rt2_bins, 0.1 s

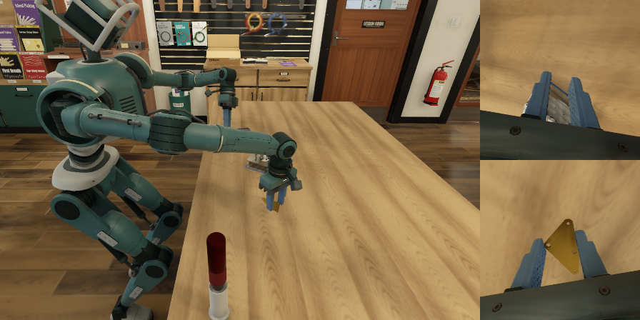R 599 -244 61, -1 6 -100, -79 -61 -3, 37. L 438 194 144, -1 -42 -91, 27 87 -41, 22. Base. Camera 473 -917 605, 2 87 -50, 100 -1 1

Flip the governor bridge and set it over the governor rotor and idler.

0 122 139 135 145 132 115 255 130 116 134 104 137 137 203 128 128 128
